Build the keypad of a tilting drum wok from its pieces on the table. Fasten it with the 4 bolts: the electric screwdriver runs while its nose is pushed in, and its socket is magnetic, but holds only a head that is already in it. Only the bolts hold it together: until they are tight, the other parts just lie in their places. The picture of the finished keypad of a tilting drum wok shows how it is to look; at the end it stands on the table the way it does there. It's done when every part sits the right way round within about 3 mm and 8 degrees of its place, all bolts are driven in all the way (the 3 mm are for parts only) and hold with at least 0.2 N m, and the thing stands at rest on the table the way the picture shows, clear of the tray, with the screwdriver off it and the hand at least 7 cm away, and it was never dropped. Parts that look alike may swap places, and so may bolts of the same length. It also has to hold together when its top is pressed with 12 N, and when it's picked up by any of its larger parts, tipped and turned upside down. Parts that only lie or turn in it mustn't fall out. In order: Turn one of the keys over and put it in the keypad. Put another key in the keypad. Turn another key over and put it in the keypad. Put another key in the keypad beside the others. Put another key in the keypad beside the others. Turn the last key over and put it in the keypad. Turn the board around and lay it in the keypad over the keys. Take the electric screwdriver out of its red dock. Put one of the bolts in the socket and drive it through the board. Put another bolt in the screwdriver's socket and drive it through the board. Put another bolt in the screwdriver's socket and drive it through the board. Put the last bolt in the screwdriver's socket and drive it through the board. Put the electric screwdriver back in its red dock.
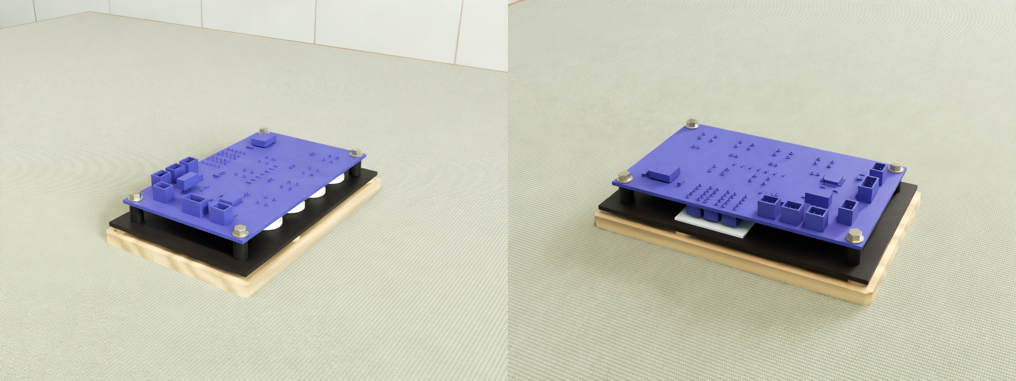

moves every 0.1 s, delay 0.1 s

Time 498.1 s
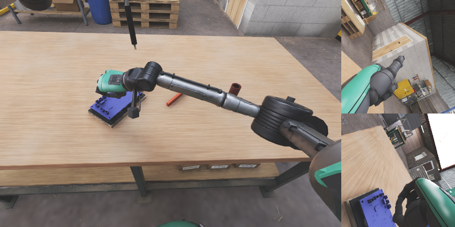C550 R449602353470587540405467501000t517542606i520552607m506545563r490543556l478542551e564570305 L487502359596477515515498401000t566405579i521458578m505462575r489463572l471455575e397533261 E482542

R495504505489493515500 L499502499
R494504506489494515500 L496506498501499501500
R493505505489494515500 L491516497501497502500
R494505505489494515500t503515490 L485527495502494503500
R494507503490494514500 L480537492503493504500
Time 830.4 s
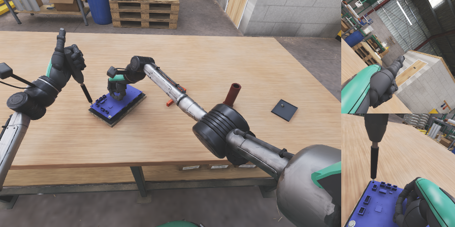C550 R446620367477594474425500567000t517542606i519552607m507545563r490543556l478542551e530574300 L439566363587486547549517415000t567405580i522461574m505466569r489467568l471457574e414592237 E482542

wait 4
L499500500
hold
L500501500
L500503500
L499504500
L499503500
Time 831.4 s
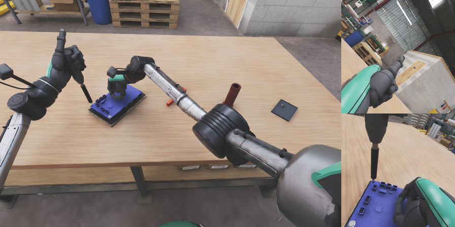C550 R446620367477594474425500567000t517542606i519552607m507545563r490543556l478542551e530574300 L439567363587486547549517415000t567405580i522461574m505466569r489467568l471457574e415593237 E482542

L499501500
hold
L500499499
hold
hold
hold
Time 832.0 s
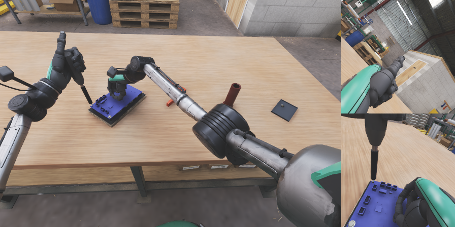C550 R446620367477594474425500567000t517542606i519552607m507545563r490543556l478542551e530574300 L438568363587486547549517415000t567405580i522461574m505466569r489467568l471457574e416593237 E482542

hold
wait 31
L500499500
hold
L500500500
L500500499
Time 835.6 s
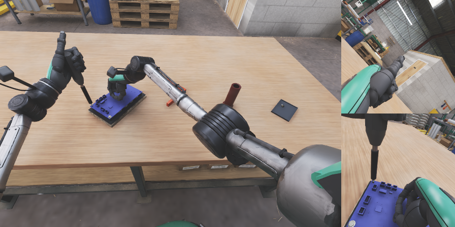C550 R446620367477594474425500567000t517542606i519552607m507545563r490543556l478542551e530574300 L438568363587486547549517415000t567405580i522461574m505466569r489467568l471457574e416593237 E482542

L500500499
L500500499
L500501499
L500502500
L500501500
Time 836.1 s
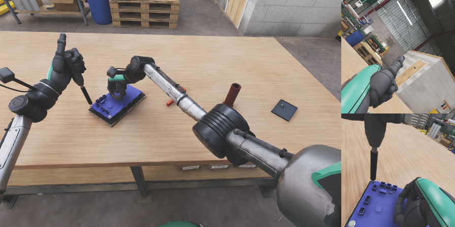C550 R446620367477594474425500567000t517542606i519552607m507545563r490543556l478542551e530574300 L438569363587486547549517415000t567405580i522461574m505466569r489467568l471457574e416593237 E482542

L501501500
R500500500
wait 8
L499500500
L499499500
L499498500
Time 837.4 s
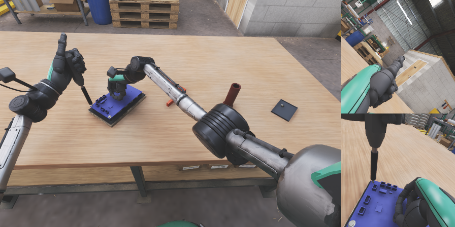C550 R446620367477594474425500567000t517542606i519552607m507545563r490543556l478542551e530574300 L438569363587487547549517415000t567405580i522461574m505466569r489467568l471457574e416593237 E482542

L499497500
hold
hold
hold
L501500499
hold
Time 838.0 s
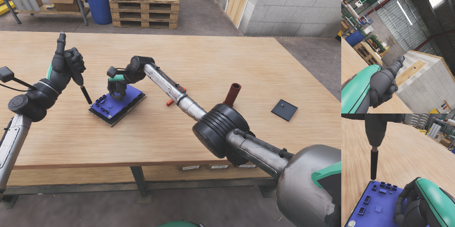C550 R446620367477594474425500567000t517542606i519552607m507545563r490543556l478542551e530574300 L438568363587486547549517415000t567405580i522461574m505466569r489467568l471457574e416593237 E482542

L500501500
hold
hold
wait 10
L501498500
L501497500
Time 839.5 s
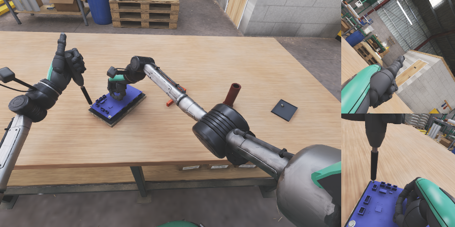C550 R446620367477594474425500567000t517542606i519552607m507545563r490543556l478542551e530574300 L438569364587486547549517415000t567405580i522461574m505466569r489467568l471457574e416593238 E482542

L501496500
Lm500498495
Lr500499495
hold
L500500499
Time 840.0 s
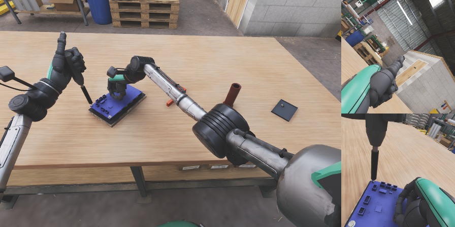C550 R446620367477594474425500567000t517542606i519552607m507545563r490543556l478542551e530574300 L438568364587486547549517415000t567405580i522461574m505466569r489467568l471457573e416593238 E482542

L500502499
L501502499
L501501500
hold
hold
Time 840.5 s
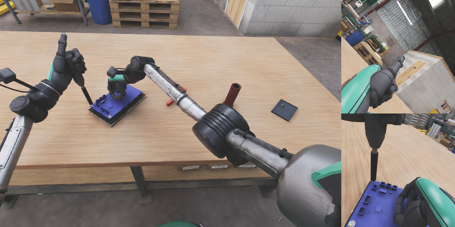C550 R446620367477594474425500567000t517542606i519552607m507545563r490543556l478542551e530574300 L438569363587486547549517415000t567405580i522461574m505466569r489468568l471457573e417594237 E482542

hold
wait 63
L501501499
L501503499
L500503500
L500501500
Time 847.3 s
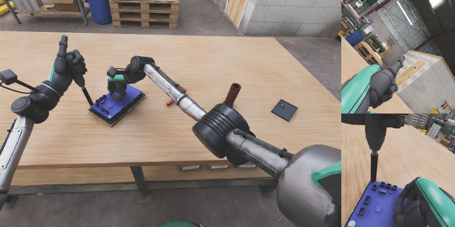C550 R446620367477594474425500567000t517542606i519552607m507545563r490543556l478542551e530574300 L438570363587486547549517415000t566405580i522461574m505466569r489468567l471457573e417594237 E482542

L500501500
L501502499
L501503499
L501503500
L500504500
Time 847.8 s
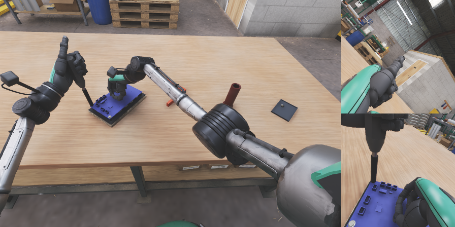C550 R446620367477594474425500567000t517542606i519552607m507545563r490543556l478542551e530574300 L438571363587486547549517415000t567405580i522461574m505466569r489468567l471457573e418594238 E482542

hold
L500504500
hold
hold
R500500500 L499504500
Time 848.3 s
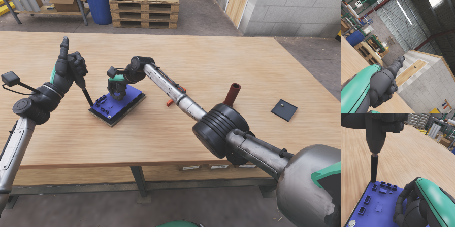C550 R446620367477594474425500567000t517542606i519552607m507545563r490543556l478542551e530574300 L438572364587487547549517415000t567405580i522461574m505466569r489468568l471457573e418594238 E482542

hold
hold
hold
L500504500
hold
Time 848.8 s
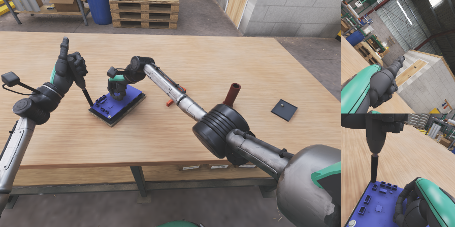C550 R446620367477594474425500567000t517542606i519552607m507545563r490543556l478542551e530574300 L438572364587487547549517415000t567405580i522461574m505466569r489468568l471457573e418594238 E482542

hold
L499504500
hold
L500504500
L500504500
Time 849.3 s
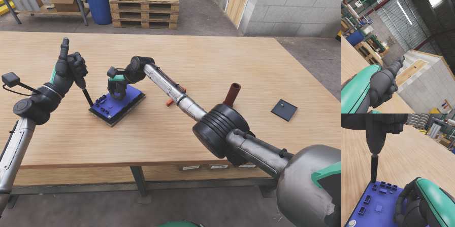C550 R446620367477594474425500567000t517542606i519552607m507545563r490543556l478542551e530574300 L438572364587487547549517415000t567405580i522461574m505466569r489468568l471457573e418594238 E482542

hold
L499504500
hold
hold
L500504500
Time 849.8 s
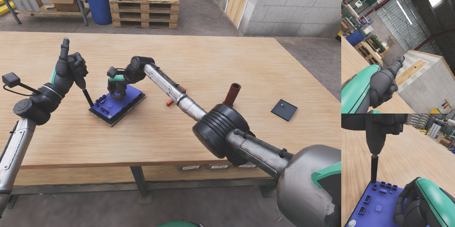C550 R446620367477594474425500567000t517542606i519552607m507545563r490543556l478542551e530574300 L438572364587487547549517415000t567405580i522461574m505466569r489468568l471457573e418594238 E482542

hold
L499504500
L499504500
hold
hold
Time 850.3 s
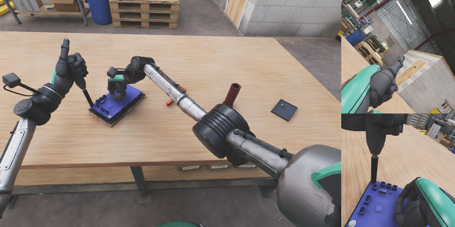C550 R446620367477594474425500567000t517542606i519552607m507545563r490543556l478542551e530574300 L438573364587487547549517415000t567405580i522461574m505466569r489468568l471457573e418594238 E482542

L499505500
hold
hold
hold
hold
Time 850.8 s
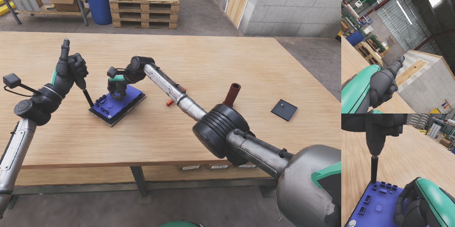C550 R446620367477594474425500567000t517542606i519552607m507545563r490543556l478542551e530574300 L438573364587487547549517415000t567405580i522461574m505466569r489468568l471457573e419595238 E482542

hold
L500504500
L500505500
Li500501496
L499504500
